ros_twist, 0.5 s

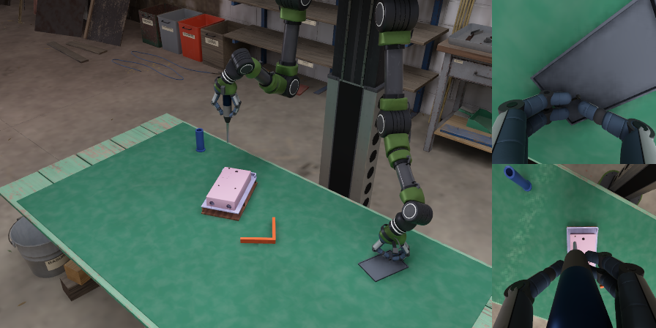R 437 -264 357, -3 -3 -100, -50 86 -1, 26, tips 0 -20 144, 12 24 146, -12 21 146. L 380 491 7, -11 5 -99, 50 -86 -10, 9, tips 0 14 129, 12 -12 130, -12 -13 130. Base. Camera 1633 961 1231, -61 -57 -55, -68 73 -1

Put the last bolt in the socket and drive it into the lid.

right_twist: {linear: {x: -0.001, y: -0.001, z: 0.000}, angular: {x: 0.00, y: 0.00, z: 0.00}}
right_gripper: {position: 0.011}
right_thumb: {thumb_x: 0.000, thumb_y: 0.000, thumb_z: 0.000}
right_index: {index_x: 0.000, index_y: 0.000, index_z: 0.000}
right_middle: {middle_x: 0.000, middle_y: 0.000, middle_z: 0.000}
left_twist: {linear: {x: 0.001, y: 0.001, z: -0.003}, angular: {x: 0.01, y: -0.01, z: 0.00}}
left_gripper: {position: 0.011}
left_thumb: {thumb_x: 0.000, thumb_y: 0.005, thumb_z: 0.005}
left_index: {index_x: 0.000, index_y: 0.000, index_z: 0.000}
left_middle: {middle_x: 0.000, middle_y: 0.000, middle_z: 0.000}
cmd_vel: {linear: {x: 0.000, y: 0.000}, angular: {z: 0.000}}
